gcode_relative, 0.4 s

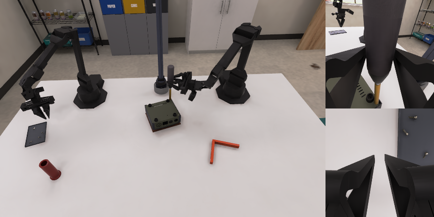R 296 -625 83, 10 7 -99, 32 -95 -3, 14. L 182 48 214, -35 -93 -11, -94 35 2, 35. Camera 974 6 810, -70 0 -71, 2 100 -2

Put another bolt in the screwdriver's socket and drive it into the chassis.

T1 G91 G1 X10.4 Y-82.2 Z-15.2 A-3.2 B3.9 C-13.4 S14.3
T2 G91 G1 X-0.2 Y0.0 Z-0.3 A0.0 B0.0 C0.0 S24.6
